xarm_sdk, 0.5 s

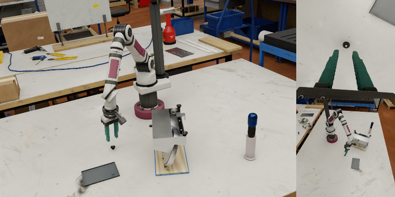R 246 -279 73, -22 -5 -97, 26 -97 0, 32. Camera 1382 -471 818, -85 29 -45, 37 92 -10
arm.set_servo_cartesian([245.8, -278.6, 73.0, -179.7, 13.0, 15.2])
arm.set_gripper_position(340)

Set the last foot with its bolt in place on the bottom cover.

arm.set_servo_cartesian([240.5, -280.7, 50.3, -179.8, 6.3, 14.8])
